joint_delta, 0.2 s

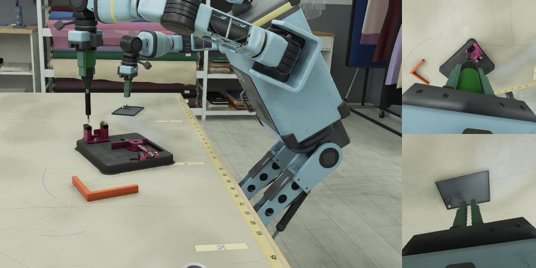R joints 100 66 -71 105 80 -87 -124, 508 -379 76, 8 2 -100, 32 95 4, 11. L joints 143 14 -109 55 -66 92 5, 643 141 253, 0 0 -100, -54 -84 0, 36. Torso joints 355. Base. Camera 567 1636 488, -18 -94 -28, -98 18 4

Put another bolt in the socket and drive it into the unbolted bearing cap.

R524497463443524486469500 L506500502499501505500464 T497 B500500500
